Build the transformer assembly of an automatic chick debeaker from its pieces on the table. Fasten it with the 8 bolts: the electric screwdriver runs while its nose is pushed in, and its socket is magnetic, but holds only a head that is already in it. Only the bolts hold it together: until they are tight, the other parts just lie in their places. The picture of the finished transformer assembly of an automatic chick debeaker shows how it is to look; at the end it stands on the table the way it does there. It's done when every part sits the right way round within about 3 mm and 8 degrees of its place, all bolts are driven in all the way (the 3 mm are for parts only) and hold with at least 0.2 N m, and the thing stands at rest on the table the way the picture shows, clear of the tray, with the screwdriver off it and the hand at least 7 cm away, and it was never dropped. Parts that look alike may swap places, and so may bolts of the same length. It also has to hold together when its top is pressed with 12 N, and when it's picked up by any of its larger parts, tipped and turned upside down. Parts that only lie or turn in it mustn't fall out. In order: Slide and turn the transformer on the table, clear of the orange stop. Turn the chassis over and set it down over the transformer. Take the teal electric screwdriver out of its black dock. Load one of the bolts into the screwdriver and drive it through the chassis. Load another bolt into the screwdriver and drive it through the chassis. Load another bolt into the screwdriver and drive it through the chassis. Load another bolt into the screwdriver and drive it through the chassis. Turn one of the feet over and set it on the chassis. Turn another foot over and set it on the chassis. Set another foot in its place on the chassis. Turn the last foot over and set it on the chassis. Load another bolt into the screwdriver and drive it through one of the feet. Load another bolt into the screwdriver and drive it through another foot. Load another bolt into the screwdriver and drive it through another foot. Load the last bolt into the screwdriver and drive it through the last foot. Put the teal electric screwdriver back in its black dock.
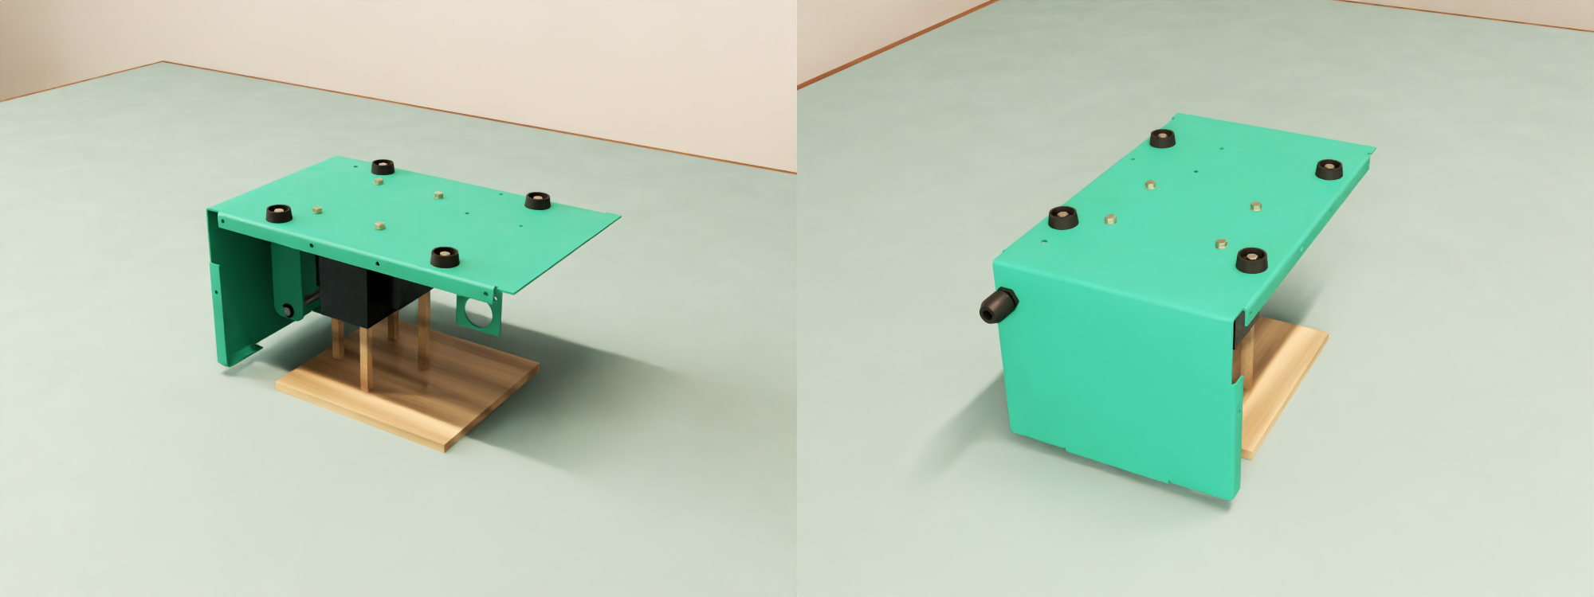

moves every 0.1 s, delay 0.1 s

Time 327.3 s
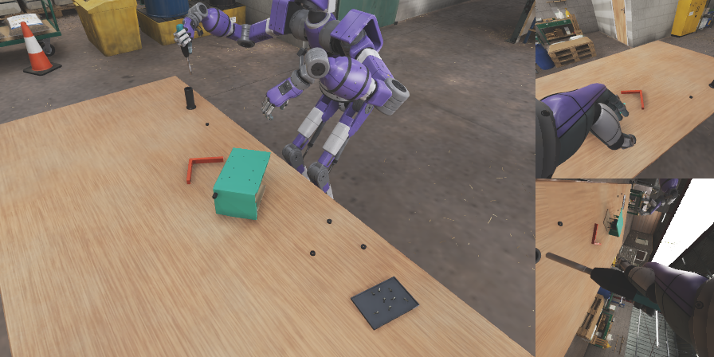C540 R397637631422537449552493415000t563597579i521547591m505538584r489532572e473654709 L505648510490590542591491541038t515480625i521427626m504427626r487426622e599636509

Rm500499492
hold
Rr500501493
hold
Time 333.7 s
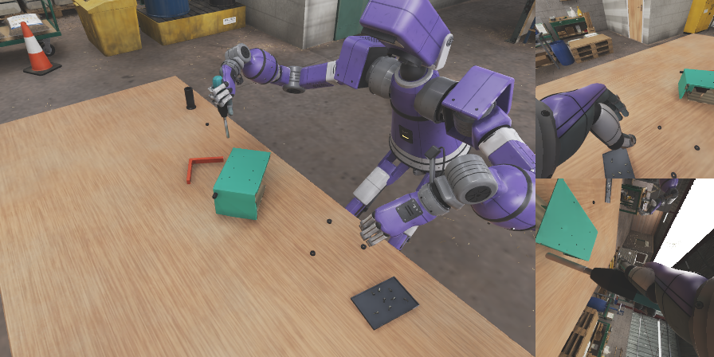C540 R451636498422538450552493415000t563597579i521545590m505537583r490530570e527653577 L560648378490590542591491541038t515480625i521427626m504427626r487426622e653636376

B504516500
B503514500
B503512500
B503509500
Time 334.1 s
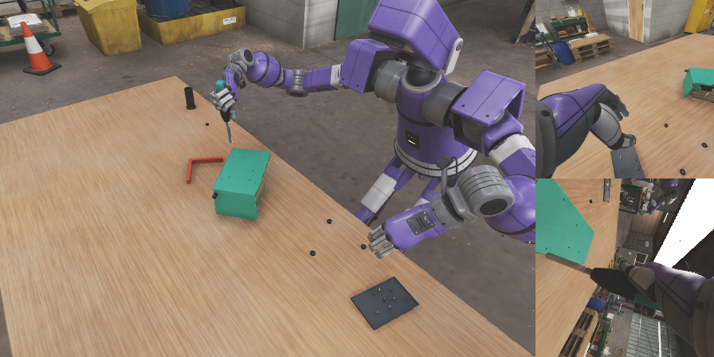C540 R454637491422538450552493415000t563597579i521545590m505537583r490530570e530653570 L562648371490590542591490541038t515480625i521427626m504427626r487426622e656636369

B502507500
B501505500
hold
hold
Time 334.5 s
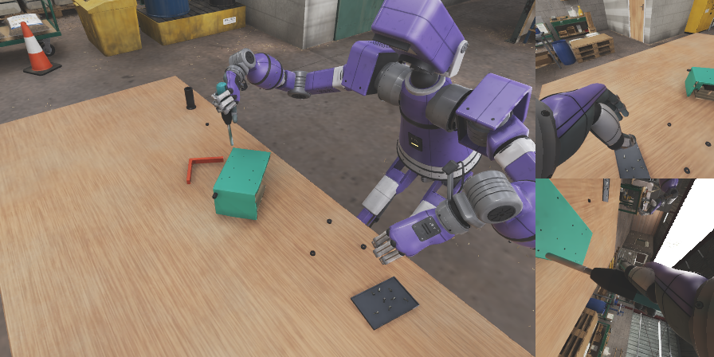C540 R455637488422538450552493415000t563597579i521545590m505537583r490530570e531653567 L564648368490590542591490541038t515480625i521427626m504427626r487426622e657636366

hold
hold
hold
hold
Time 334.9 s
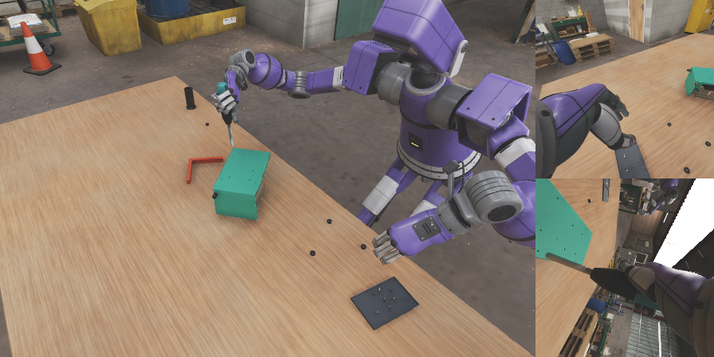C540 R455637488422538450552493415000t563597579i521545590m505537583r490530570e531653567 L564648368490590542591491541038t515480625i521427626m504427626r487426622e657636366

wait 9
Lt500501500i500498500
Lt500508501i499490501m500509495r500505498
Lt500519501i497479501m501525477r501523485
Lt500527499i495476499m502527462r502533464
